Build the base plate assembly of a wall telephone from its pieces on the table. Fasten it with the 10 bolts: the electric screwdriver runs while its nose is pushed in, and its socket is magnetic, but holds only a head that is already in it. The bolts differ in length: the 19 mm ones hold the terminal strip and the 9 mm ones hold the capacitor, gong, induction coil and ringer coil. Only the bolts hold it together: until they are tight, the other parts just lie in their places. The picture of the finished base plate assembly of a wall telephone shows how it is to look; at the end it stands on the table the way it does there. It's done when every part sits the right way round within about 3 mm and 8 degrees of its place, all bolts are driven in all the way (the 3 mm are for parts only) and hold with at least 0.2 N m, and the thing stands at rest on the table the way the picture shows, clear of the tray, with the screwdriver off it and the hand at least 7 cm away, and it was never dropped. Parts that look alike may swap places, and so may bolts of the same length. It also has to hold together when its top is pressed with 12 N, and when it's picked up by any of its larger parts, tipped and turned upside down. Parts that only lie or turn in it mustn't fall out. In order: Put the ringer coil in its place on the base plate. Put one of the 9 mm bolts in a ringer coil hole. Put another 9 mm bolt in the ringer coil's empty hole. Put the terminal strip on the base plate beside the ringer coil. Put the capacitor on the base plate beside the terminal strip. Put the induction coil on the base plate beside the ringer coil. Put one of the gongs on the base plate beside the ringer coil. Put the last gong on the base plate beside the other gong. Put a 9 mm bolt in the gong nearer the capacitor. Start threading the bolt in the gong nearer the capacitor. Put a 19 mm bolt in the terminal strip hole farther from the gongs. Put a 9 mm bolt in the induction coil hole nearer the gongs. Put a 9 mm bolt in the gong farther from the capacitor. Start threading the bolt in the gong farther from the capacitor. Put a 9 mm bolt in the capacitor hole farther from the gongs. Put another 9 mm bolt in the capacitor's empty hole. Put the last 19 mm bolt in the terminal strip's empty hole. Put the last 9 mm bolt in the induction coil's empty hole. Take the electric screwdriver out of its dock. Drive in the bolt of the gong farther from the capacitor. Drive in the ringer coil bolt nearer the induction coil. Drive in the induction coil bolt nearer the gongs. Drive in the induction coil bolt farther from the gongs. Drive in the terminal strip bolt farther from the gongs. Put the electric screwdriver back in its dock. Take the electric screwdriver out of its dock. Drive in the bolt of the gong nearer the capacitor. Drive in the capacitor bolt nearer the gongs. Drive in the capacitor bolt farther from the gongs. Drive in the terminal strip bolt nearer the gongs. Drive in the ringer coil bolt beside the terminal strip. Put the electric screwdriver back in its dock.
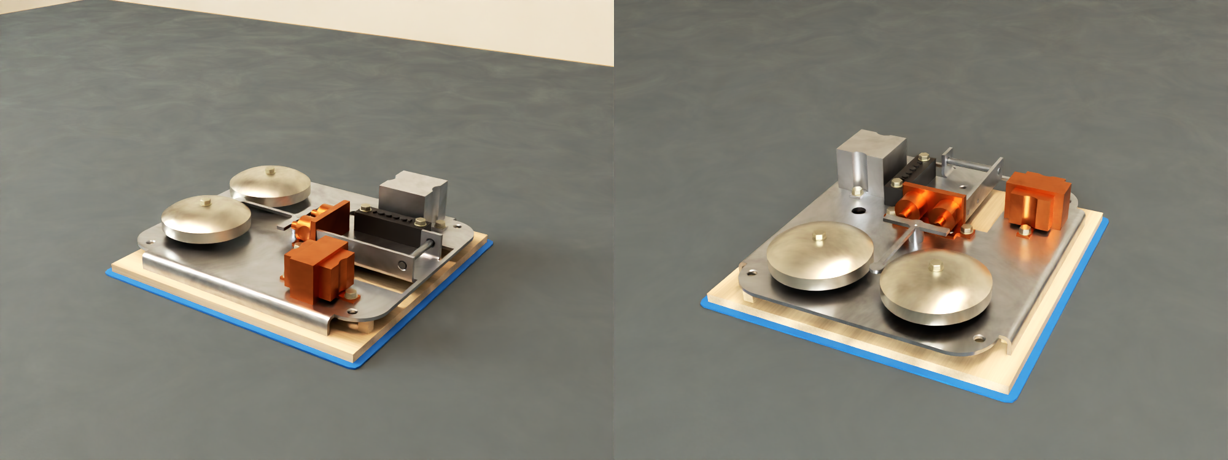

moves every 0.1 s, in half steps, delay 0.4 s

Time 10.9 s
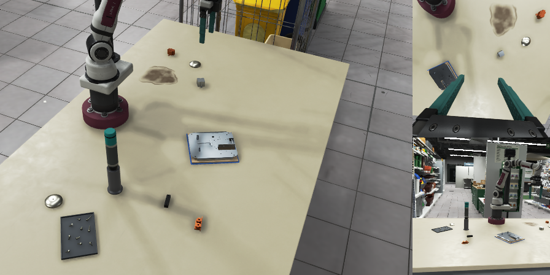C540 R515695622498600500536501593080

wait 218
R500502496
R501504482
R502506466
R501510449500498500500
R499514435501498497500
R502518420501496497500
R503520409499496498478
R501522403498496496500
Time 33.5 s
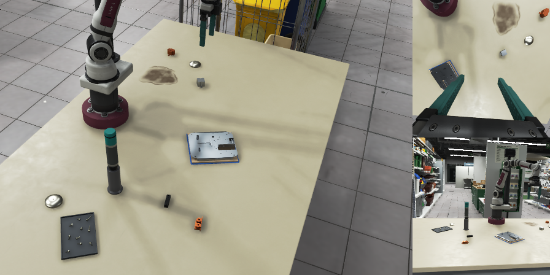C540 R515696617498600500536501593080

R499522400498496496500
R499522400498496496500
R500524402498496495500
R497524400498496495500
R499522400498496495500
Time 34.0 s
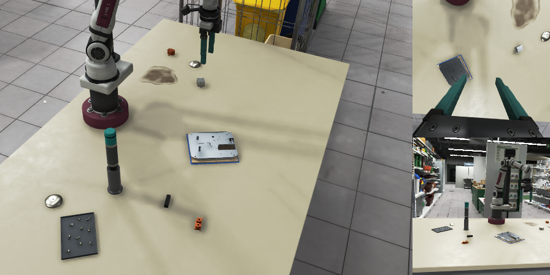C540 R516702594501600502532498595062

R501522399497496493500
R499522400497496493500
R494520402497496493500
R490520404497496493500
R491522406497496493500
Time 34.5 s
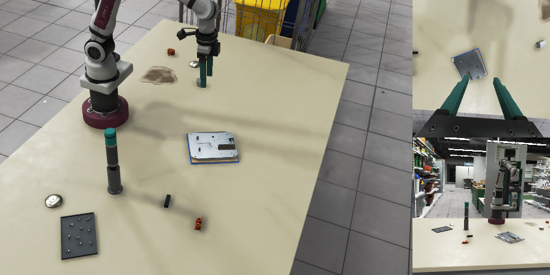C540 R515708566506600503528495596058

R493524405498496490500
R495524399497496488500
R493524396497496488500
R491524397497496488500
R491526397495496489500
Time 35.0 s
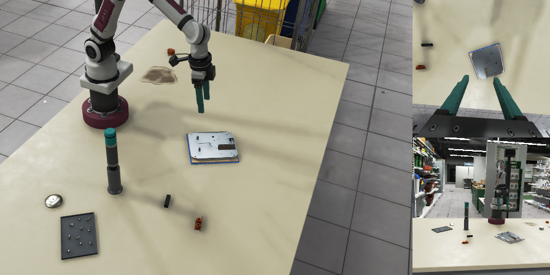C540 R514714540513599503524493597058

R494528398494496487500
R495530399494496485500
R496534401494496485500
R495538404494496485500
R489542406492496486500
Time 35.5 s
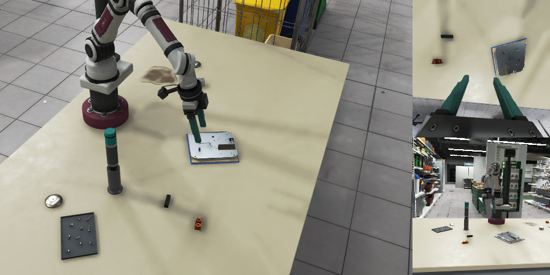C540 R512721512524597504519492598058

R488548409489496485500
R490554413488496483500
R492560418489498485500
R493568424489498485500
R493572440490498487500
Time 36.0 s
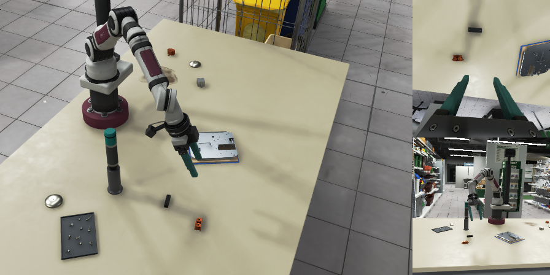C540 R509731486536593501514494599058

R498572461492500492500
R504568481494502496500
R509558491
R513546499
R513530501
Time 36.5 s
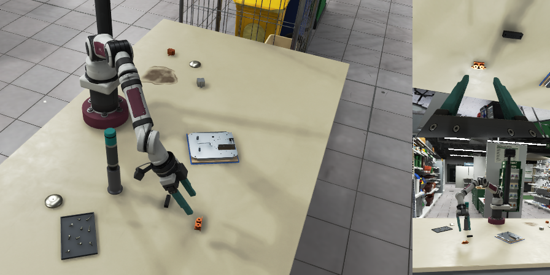C540 R507749467548588496510499599058

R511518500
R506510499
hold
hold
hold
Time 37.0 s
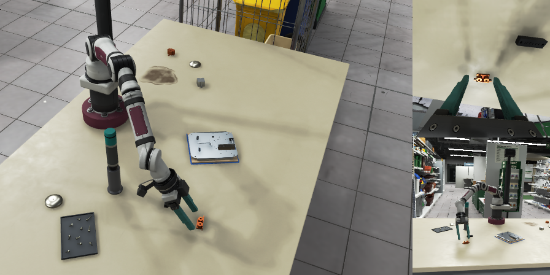C540 R510762466548587494511501599058

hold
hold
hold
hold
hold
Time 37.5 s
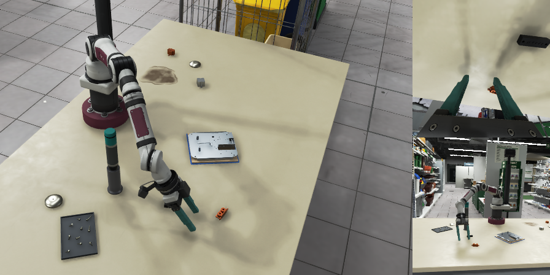C540 R510762465549587493511502599058

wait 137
R498496501
R494486501
R490474502
R493460503
R499444503
R506434504498508505500
R513434510495518509500
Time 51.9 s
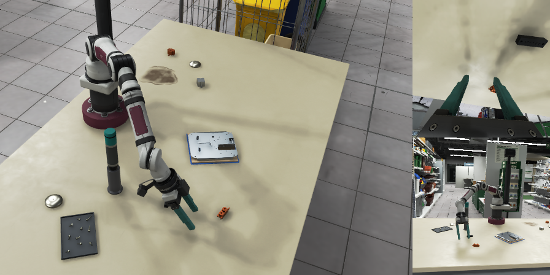C540 R509760466549587493511502599058

R517450510491524510500
R520468511489524509500
R517484514486524508500
R515494515485524506503
R517500519484520503500
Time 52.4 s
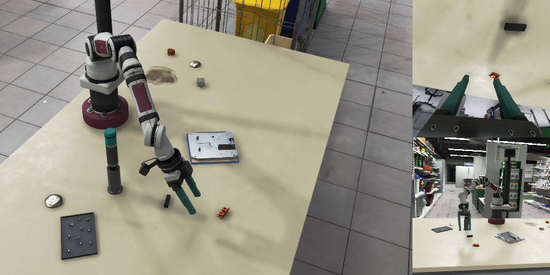C540 R510746467545588488518504598058

R519502522483516501500
R520500520483514497496
R518500516483514492500
R514498511485512487500
R512496508486508484500
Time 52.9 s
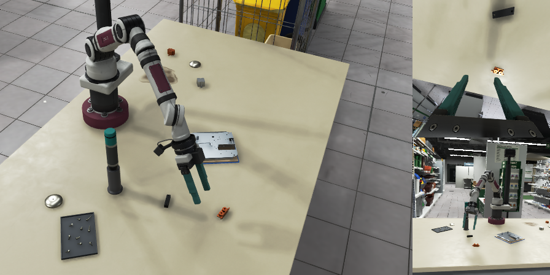C540 R515741471534587465540521589061

R511496506489504481500
R509500505491504480500
R510504507495502478500
R512508512499498474500
R517516519505494472500
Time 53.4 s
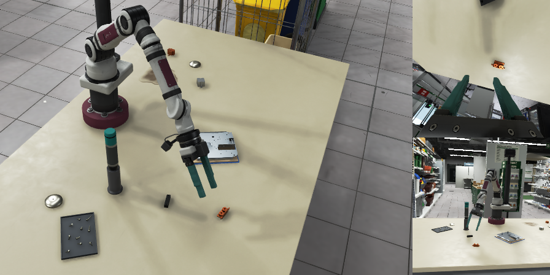C540 R519741474538577449551528581057

R519528522509492470500
R518542521511492471500
R513556518513492475500
R508560512508494483500
R505558502503498492500
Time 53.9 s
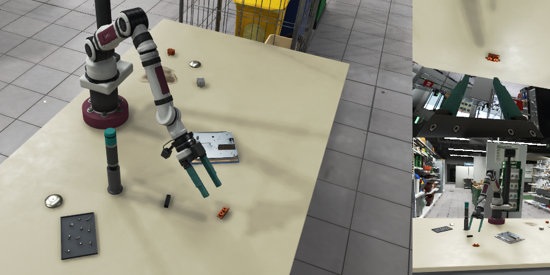C540 R523743478556565449556516581057

R510548493
R516534491
R516522491
R512514492
hold
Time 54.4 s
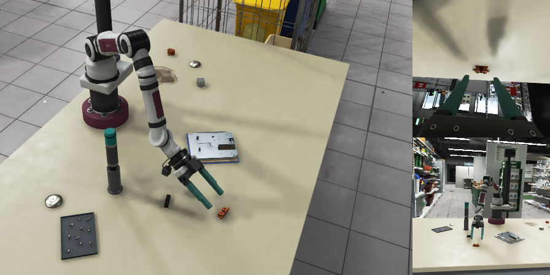C540 R526758481568558456553501585057

R502500499
hold
hold
hold
hold
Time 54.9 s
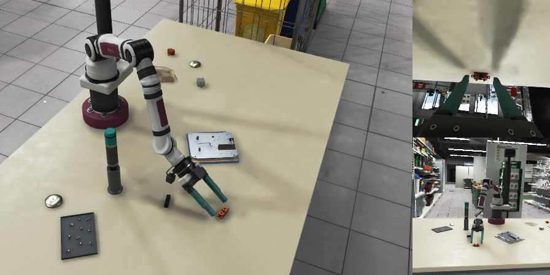C540 R529763479568559456553501585057

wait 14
R503504497
R509508491
R511508491
R508508494
R507506497
R505504498
hold
hold
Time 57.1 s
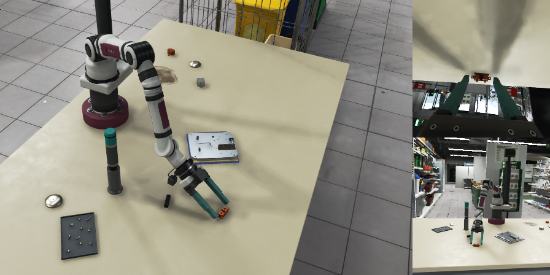C540 R531764477568559456553501585057

R500500500500500500460
R500500500500500500460
R500500500500500500460
R500500500500500500460
hold
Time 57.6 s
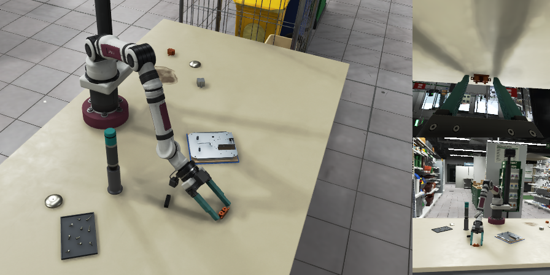C540 R532765477568559456553501585057

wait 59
R499496498
R499484498
R500466500
R498448501
R495438504504504498500
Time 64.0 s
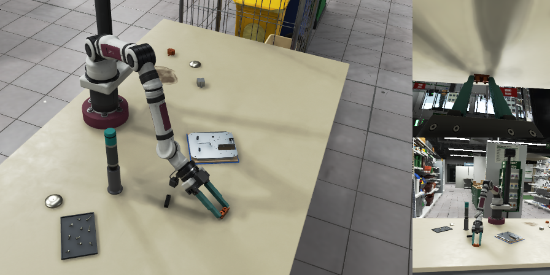C540 R532765477568558456553501585035

R497438512514514496500
R501444522520520496500
R498458525524524494500
R495470528524526494500
R495476533525528493500
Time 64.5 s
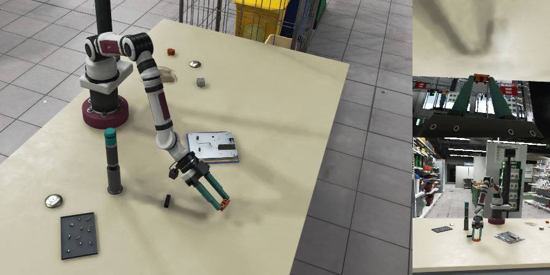C540 R531754477568559456555500584035

R496480535525526493500
R495488537525526493500
R496494541525526493500
R497496538524526494500
R498498540525526493500
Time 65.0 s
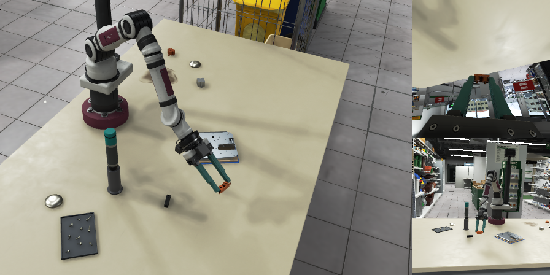C540 R530743484561565454572481567035

R495502544525526493500
R496502545525526493500
R499506547526526495500
R501506548526524495500
R500506548526524495500
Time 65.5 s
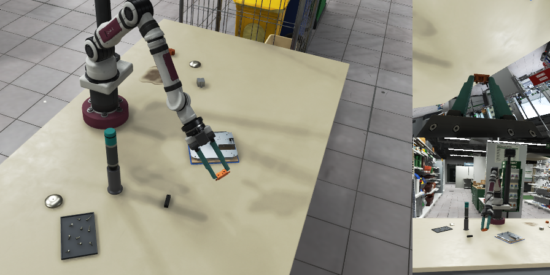C540 R529741495554572456584463540035

R499504547525524493500
R501504546525524493500
R501504548526524495500
R504502549526526495500
R504502549525524493500
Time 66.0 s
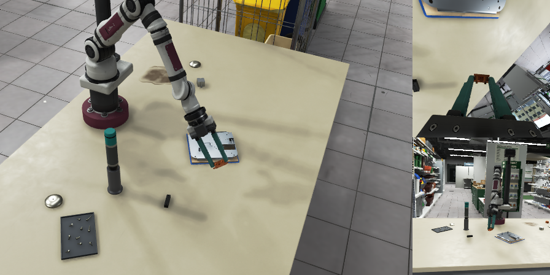C540 R528743508547579462587452508035

R503498547525524493500
R503494542527524492500
R503494540527524492500
R501496541527522492500
R499496542527522492500
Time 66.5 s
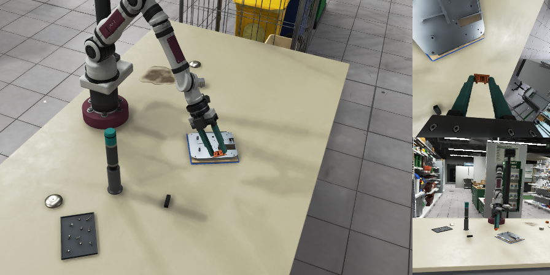C540 R527744520544585470582449475035

R499498542527524492500
R500498539528524494500
R499498538528522494500
R497500537528522494500
R496502535528522494500
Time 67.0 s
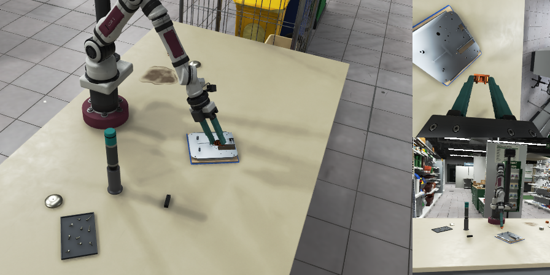C540 R527743532544588482569454445035

R497502532528524494500
R497502532525524493500
R496502530525524493500
R496502526525524493500
R498502525527524492500
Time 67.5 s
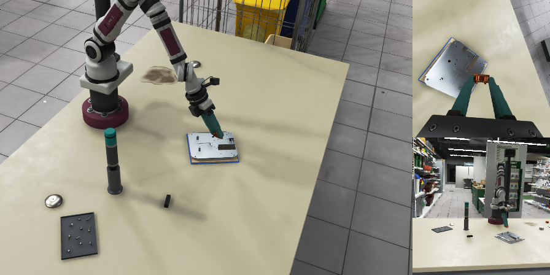C540 R527743543547588495552468421035

R501504526527524492500
R503510523525522491500
R505520515518520492500
R503532507511512495500
R503540501504504498500
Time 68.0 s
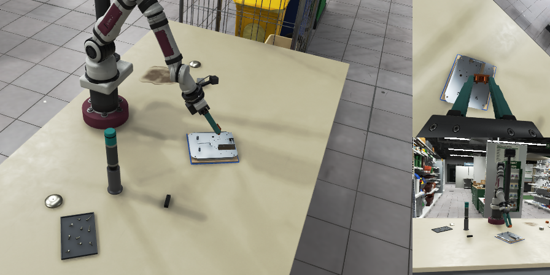C540 R526743551553585505529487405035

R501542497500502500500
R501536497
R502526499
R500518500
hold
